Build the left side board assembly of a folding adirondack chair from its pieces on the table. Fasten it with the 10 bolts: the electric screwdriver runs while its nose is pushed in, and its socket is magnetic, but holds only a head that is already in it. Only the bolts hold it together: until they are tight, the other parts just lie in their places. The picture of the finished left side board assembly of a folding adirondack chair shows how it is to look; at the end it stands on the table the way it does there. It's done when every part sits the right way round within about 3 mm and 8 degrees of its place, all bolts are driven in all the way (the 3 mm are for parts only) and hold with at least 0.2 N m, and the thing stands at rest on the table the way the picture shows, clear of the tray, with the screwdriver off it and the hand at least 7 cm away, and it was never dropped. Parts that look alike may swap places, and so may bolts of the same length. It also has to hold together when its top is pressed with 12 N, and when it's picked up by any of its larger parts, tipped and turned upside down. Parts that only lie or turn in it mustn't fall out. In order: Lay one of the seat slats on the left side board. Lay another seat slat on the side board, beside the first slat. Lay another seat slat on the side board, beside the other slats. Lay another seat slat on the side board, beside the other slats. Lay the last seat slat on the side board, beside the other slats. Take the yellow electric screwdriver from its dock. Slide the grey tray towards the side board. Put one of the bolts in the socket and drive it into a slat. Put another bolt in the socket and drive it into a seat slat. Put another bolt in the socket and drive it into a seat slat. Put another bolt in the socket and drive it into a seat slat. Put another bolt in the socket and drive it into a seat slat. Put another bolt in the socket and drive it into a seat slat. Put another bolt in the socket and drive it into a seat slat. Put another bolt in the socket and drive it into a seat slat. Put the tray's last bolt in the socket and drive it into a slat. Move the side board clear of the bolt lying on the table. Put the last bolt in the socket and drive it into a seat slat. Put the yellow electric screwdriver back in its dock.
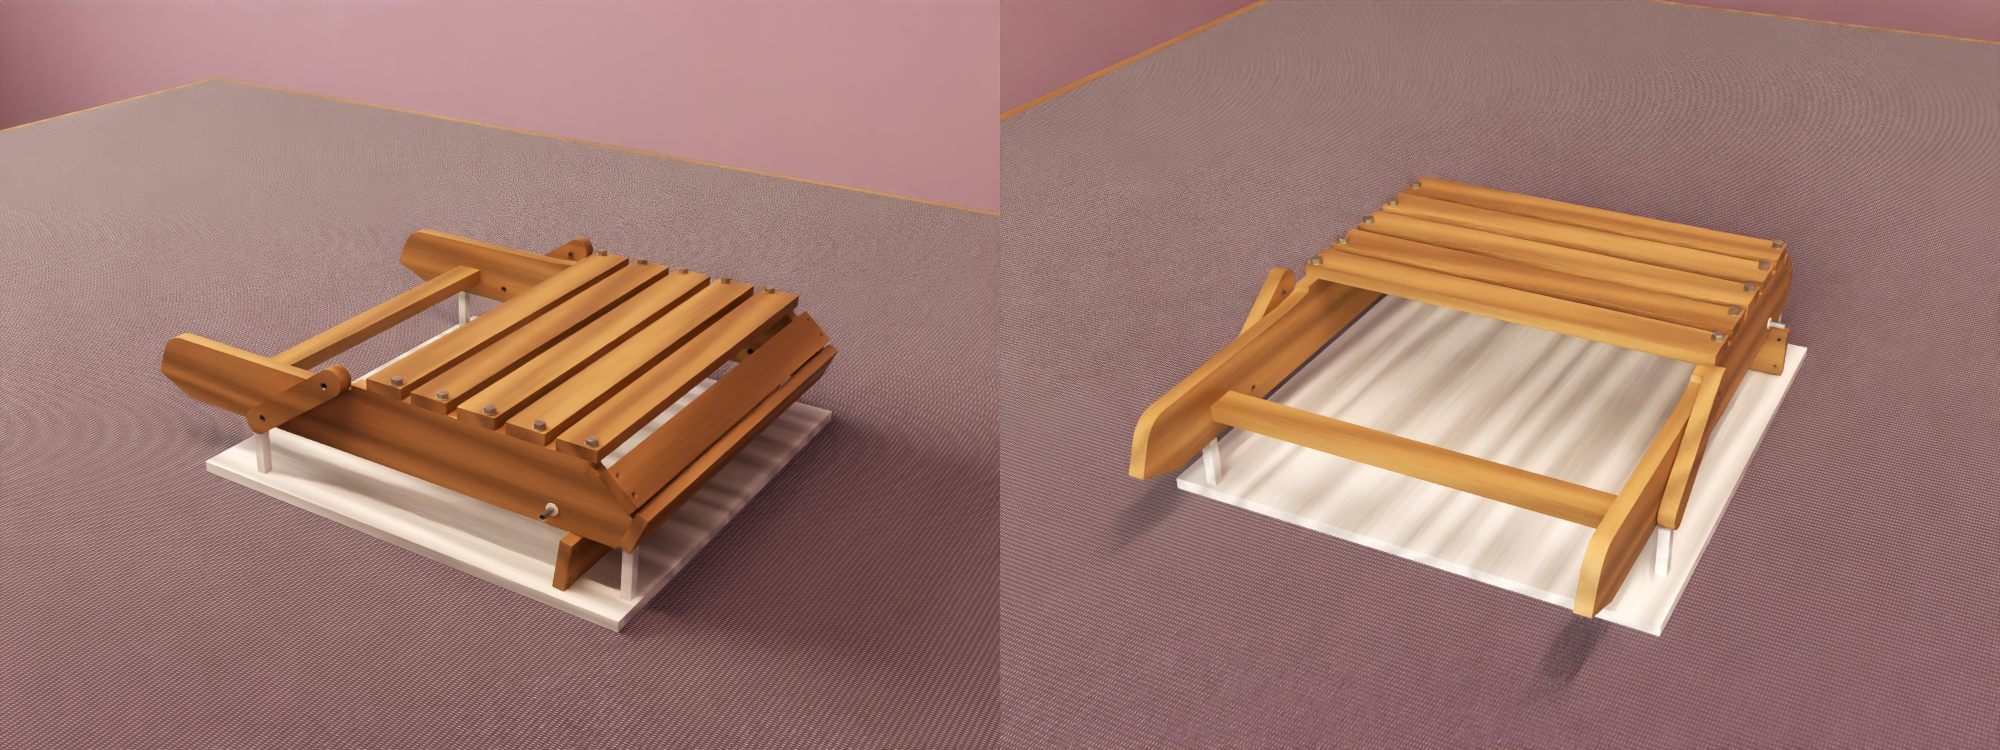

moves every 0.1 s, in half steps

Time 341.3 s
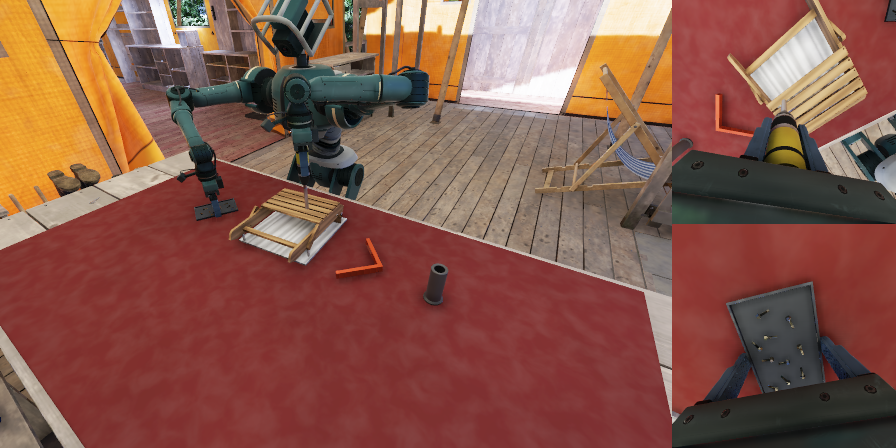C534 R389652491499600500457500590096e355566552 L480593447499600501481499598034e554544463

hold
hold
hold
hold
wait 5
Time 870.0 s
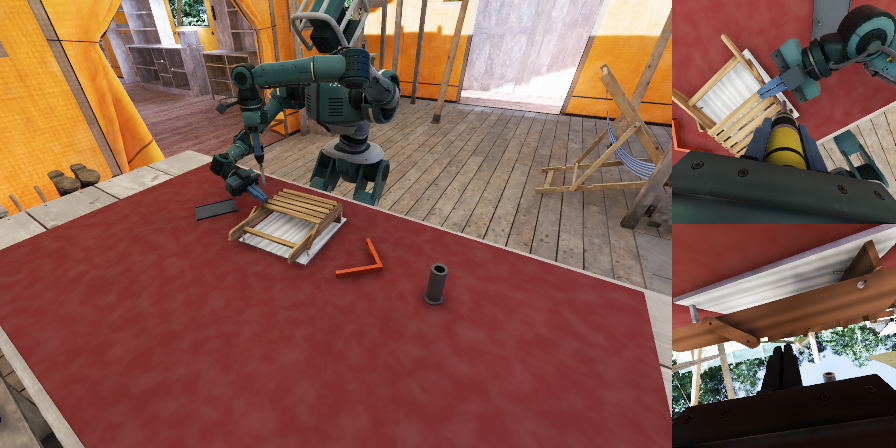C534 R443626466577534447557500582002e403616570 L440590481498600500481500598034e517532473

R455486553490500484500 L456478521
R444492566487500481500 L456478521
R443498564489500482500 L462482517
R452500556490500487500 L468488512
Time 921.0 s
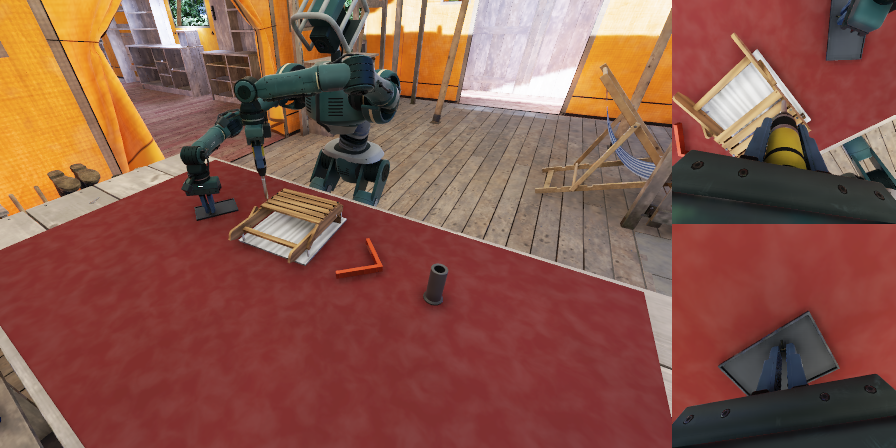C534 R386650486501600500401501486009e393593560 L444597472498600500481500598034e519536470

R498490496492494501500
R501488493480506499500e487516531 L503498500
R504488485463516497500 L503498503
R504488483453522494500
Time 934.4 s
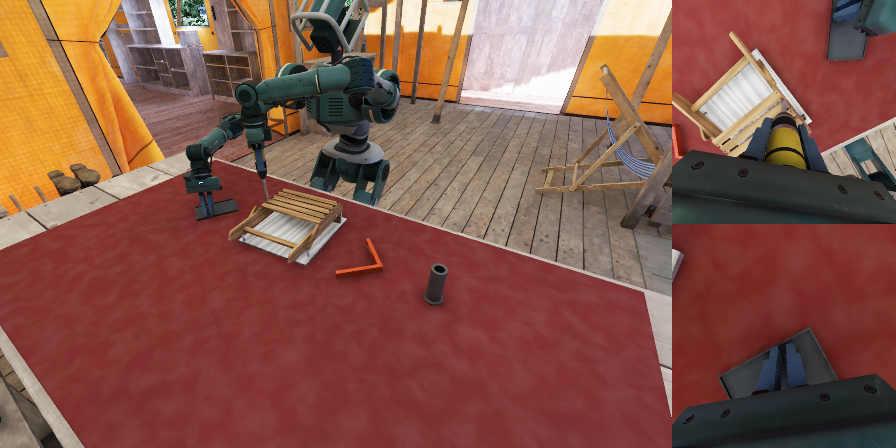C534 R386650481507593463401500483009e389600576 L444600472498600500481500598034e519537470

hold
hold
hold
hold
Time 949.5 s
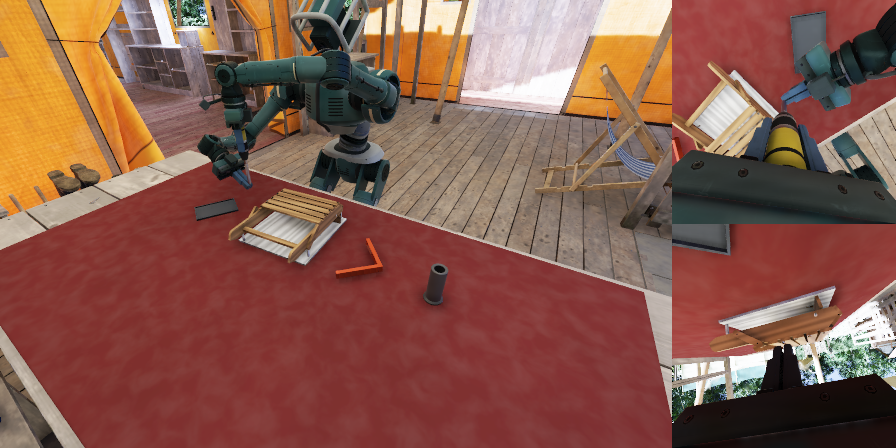C534 R426625485570552451557500582002e398617584 L427590485497600500490500599034e504534481

L500502500
hold
L500500497
R500498500 L500498497500506500500
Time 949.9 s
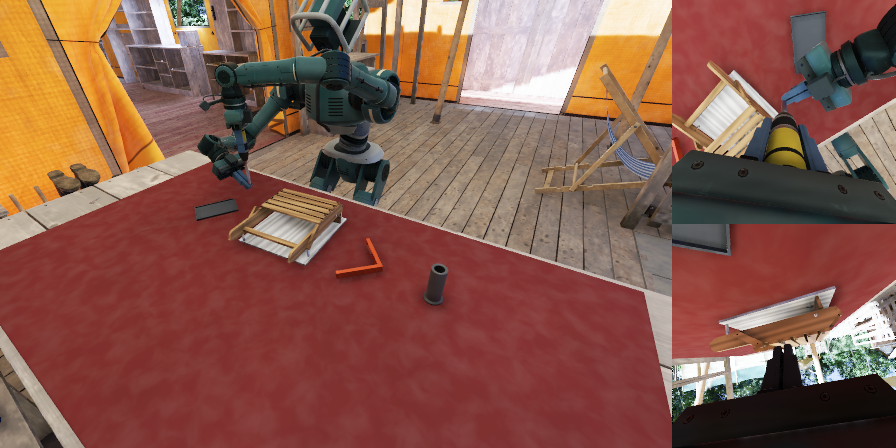C534 R426625485570552451557500582002e398617584 L427590485497600500490500599034e504534481

L501498498500512500500
L503498500499516502500
L503500503500516500500
L500500503500516500500
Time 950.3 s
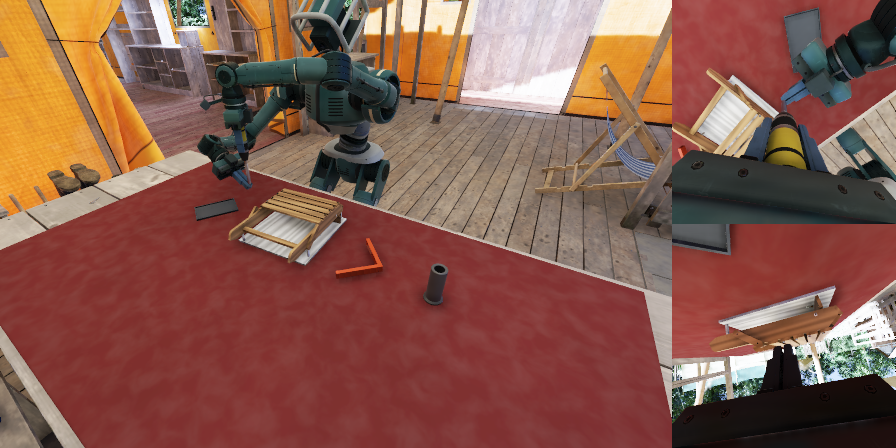C534 R427625485570552451557500582002e398617584 L428590485497600501500499600034e504535480

L497500503498516499500
L497498503500518500500
L497498500500516500500
R500500500500500500490 L498498499502492501500
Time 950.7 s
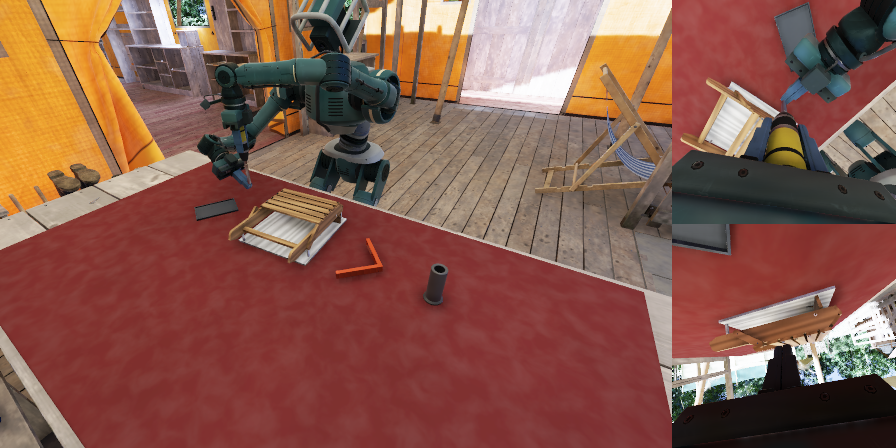C534 R426625485570552451557500582000e398617584 L427590485497600500512500599034e503536480

L500498500500462500500
L503498500500470500500
L501500498500508500500
L501500498500520500500
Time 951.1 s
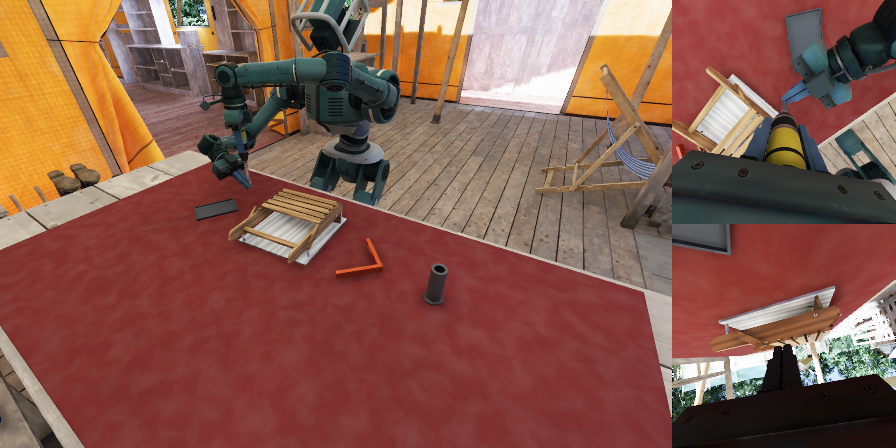C534 R426625485570552451557500582001e398617584 L427590485497600501500499600034e504535480

R500500500500500500505 L500498500500508500500
L500496500500496500500
hold
L500498500
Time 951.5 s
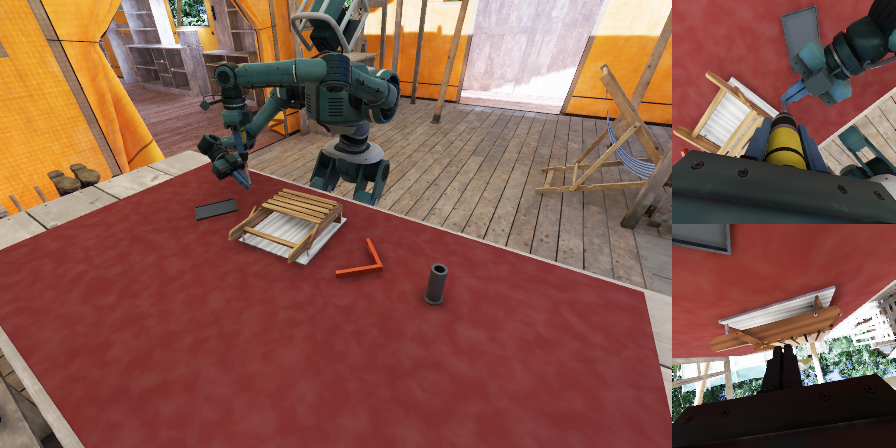C534 R426625485570552451557500582002e398617584 L427590485497600501502499600034e504536480

hold
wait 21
R500500500500500500515
R500500500500500500508
hold
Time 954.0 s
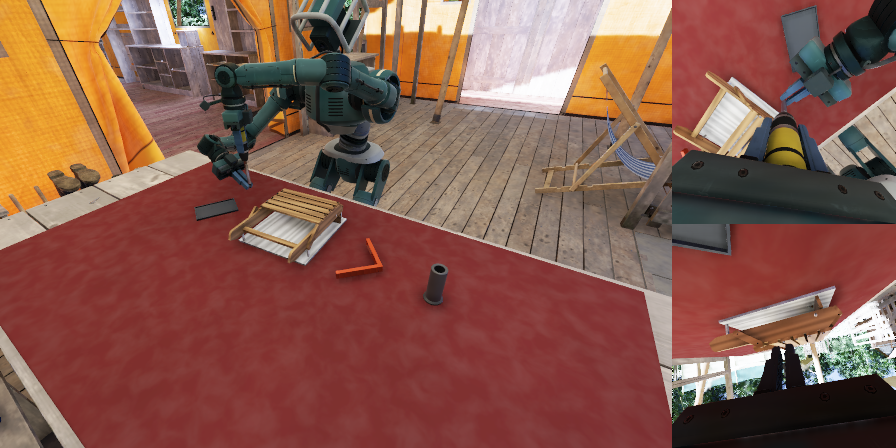C534 R426625485570552451557500582010e398617584 L427590485497600501502499600034e504536480

hold
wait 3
R497500503
R492502506 L504498498
R484502513 L514498493
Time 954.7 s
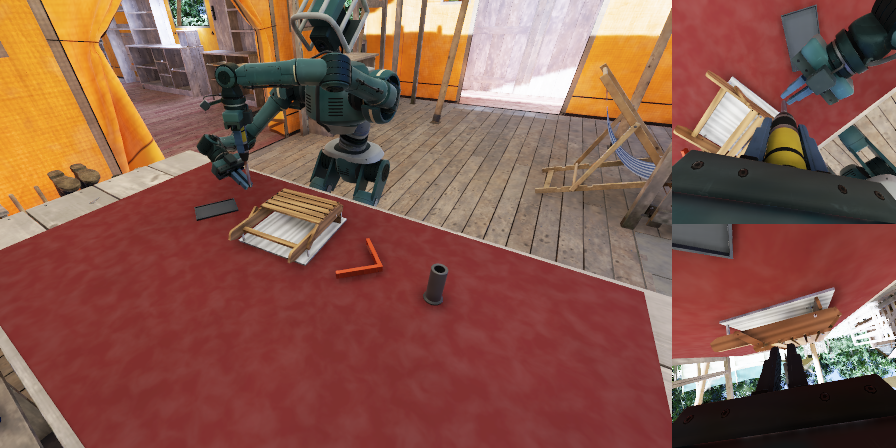C534 R425625486570552451557500582010e398617585 L428590485497600501502499600034e504536480

R480500514 L527498484500498500500
R477498515 L544500469500496500500
R481500513 L562500458500494500500
R487500510 L579500447500492500500
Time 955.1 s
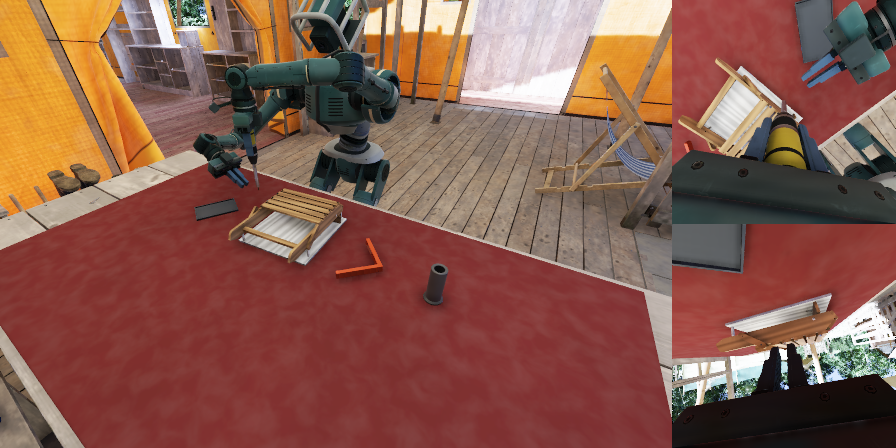C534 R421625489570552451557500582010e396616587 L438591478497600501499499600034e513535474

R492500506 L589500442498490499500e587490466
L593502440500490497500
L590502440501492498500
L590502437501492498500
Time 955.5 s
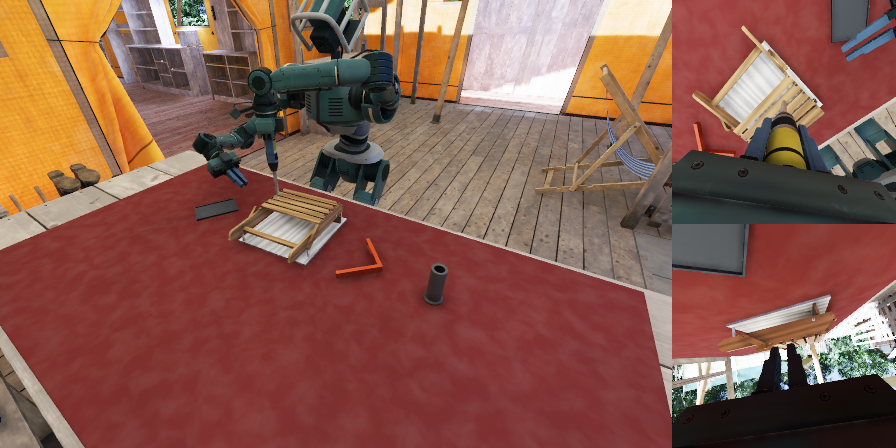C534 R420625489570552451557500582010e396616588 L457591465497600500492499600034e531534467

L587500438500492500500e584502485
Re505504497 L590502440498492499500
L592502441498492499500
L592502441501492498500
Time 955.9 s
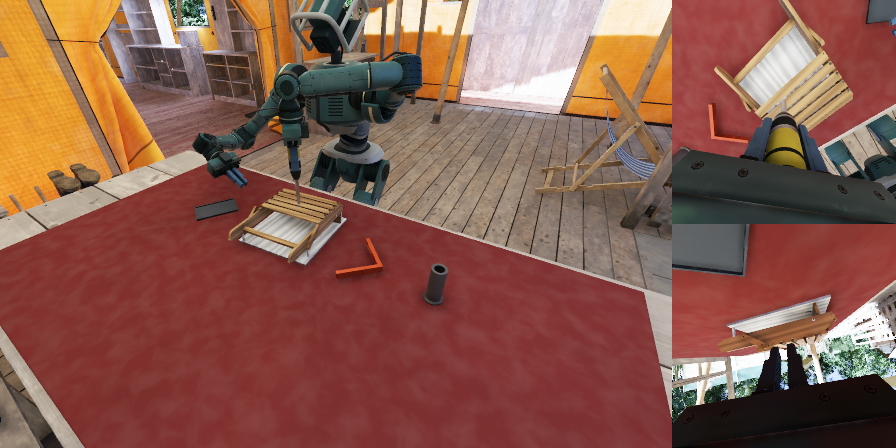C534 R420625489570552451557500582010e397616588 L476592452498600500486500599034e549536464

L584502445501492498500
L570506455500492500500
L551510467498494499500
L532512480
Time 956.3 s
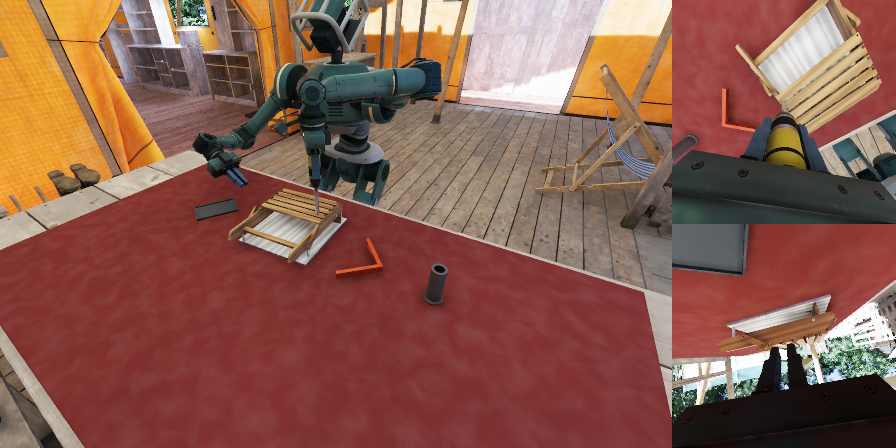C534 R420625489570552451557500582010e397616588 L489594443498600500482500598034e561539464

L515512489
L504508495
L501504498
hold
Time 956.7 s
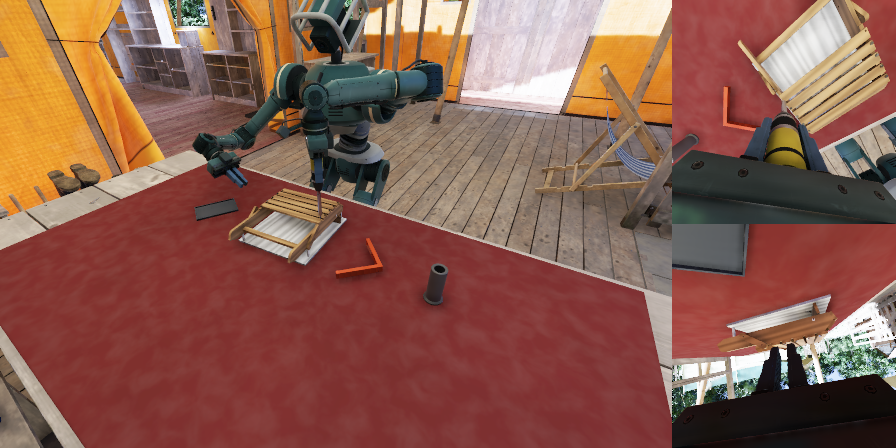C534 R420625489570552451557500582010e397616588 L490596442499600500482500598034e563540464

hold
hold
hold
hold
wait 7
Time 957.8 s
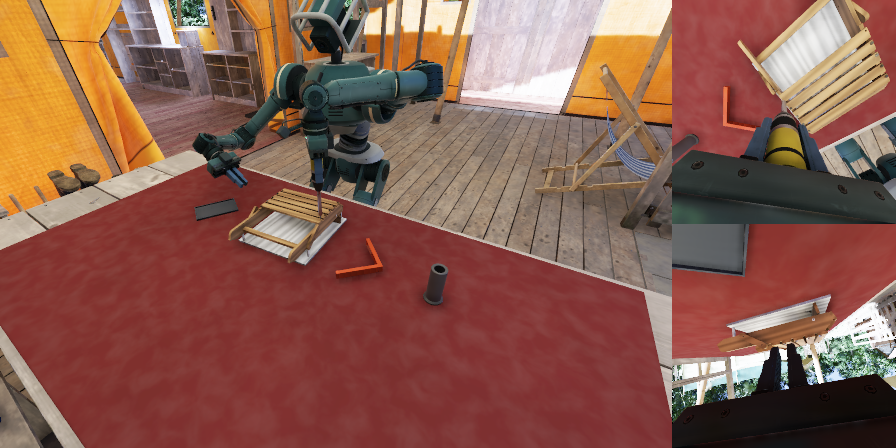C534 R420625489570552451557500582010e397616588 L490596442499600500482500598034e563540464

hold
hold
hold
hold
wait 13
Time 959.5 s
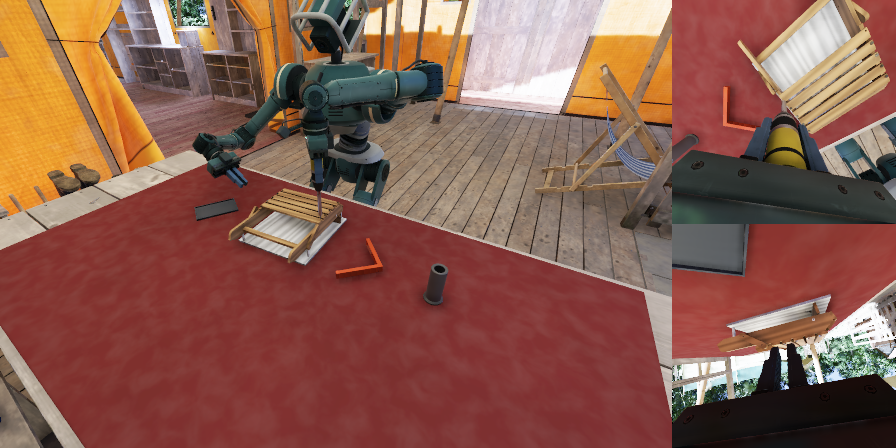C534 R420625489570552451557500582010e397616588 L490596442499600500482500598034e563540464

hold
hold
hold
L500500500
L500502500e500494503
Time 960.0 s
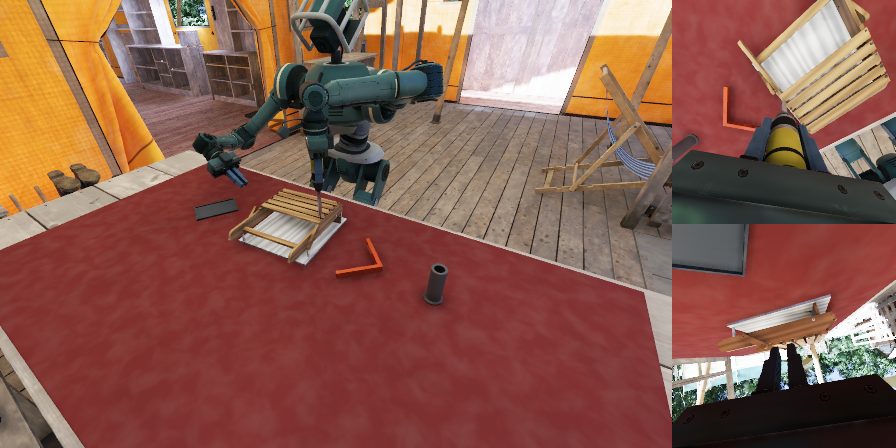C534 R420625489570552451557500582010e397616588 L490596442499600500482500598034e563540464

L499504502
L499502502
hold
L500500500
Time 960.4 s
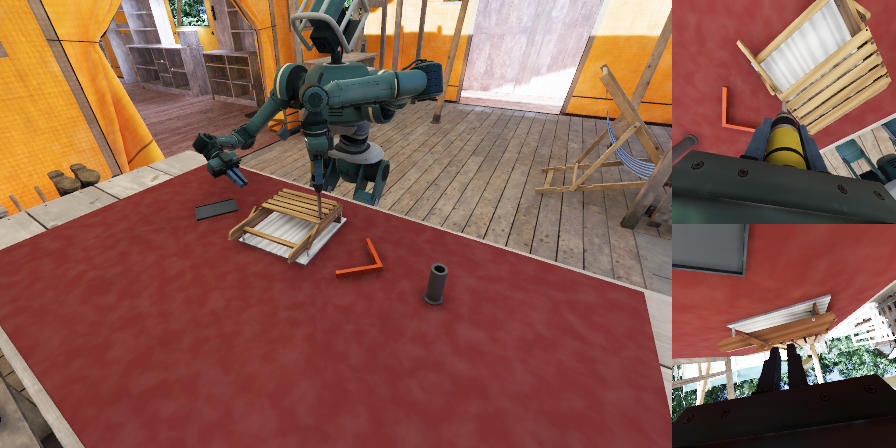C534 R420625489570552451557500582010e397616588 L490597442499600500482500598034e563540464

hold
hold
L502498501
hold
L499498502
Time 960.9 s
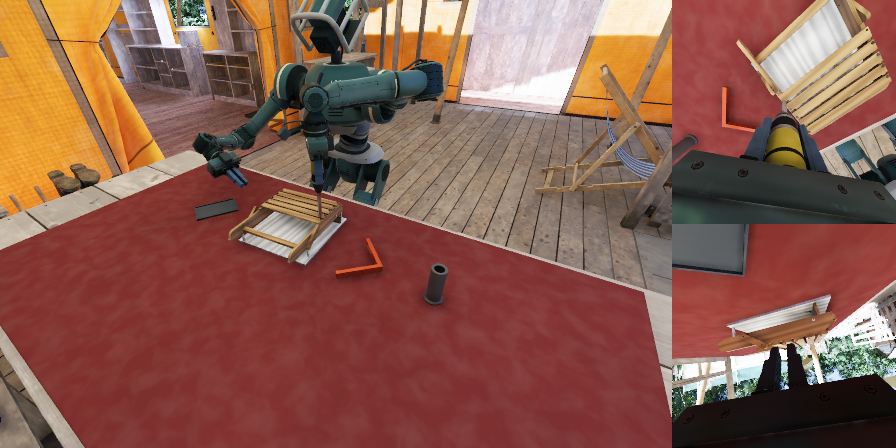C534 R420625489570552451557500582010e397616588 L490597442498600500482500598034e563540464

L497498500
L497498497
hold
L501500498
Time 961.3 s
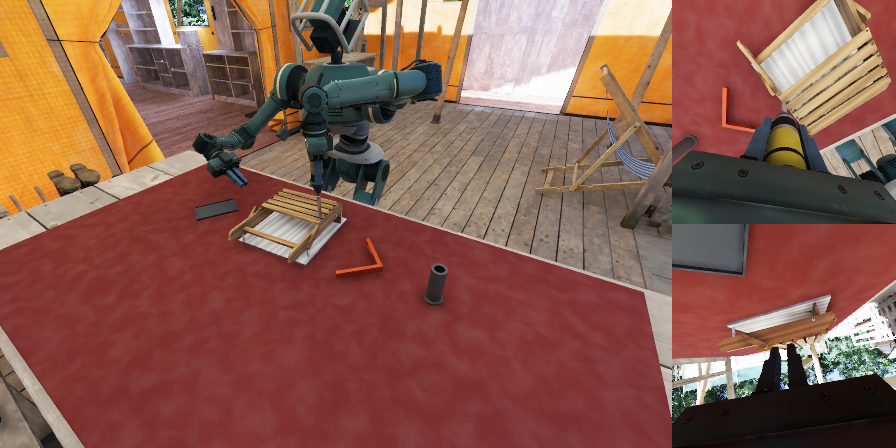C534 R420625489570552451557500582010e397616588 L490597442499600500482500598034e562540464

L503500500
hold
L502498501
L499500502
